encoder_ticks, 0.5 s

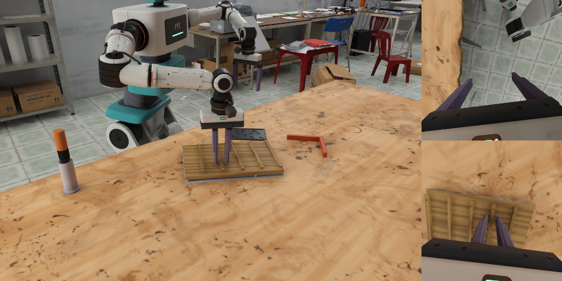R joints 77 65 -84 92 -96 84 90, 470 -399 43, 0 0 -100, -89 -45 0, 24. L joints 104 67 -116 122 -92 76 -50, 376 299 62, 0 1 -100, -97 23 0, 116. Torso joints 304. Base. Camera 751 -1279 580, -30 84 -45, 94 34 0
2919,2789,1090,3090,959,3001,3069,24,3236,2811,724,3431,996,2914,1479,116,304,0,0,2048

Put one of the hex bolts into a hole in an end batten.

2955,2803,1112,3158,955,3042,2952,21,3236,2811,724,3431,996,2914,1479,116,304,0,0,2048
